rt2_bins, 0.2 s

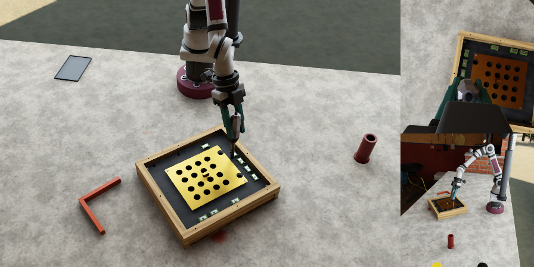R 380 158 168, 24 25 -94, 70 -71 0, 29. Camera 1135 170 966, -67 -10 -73, -15 99 0

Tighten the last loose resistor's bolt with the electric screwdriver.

0 129 127 129 128 128 128 254
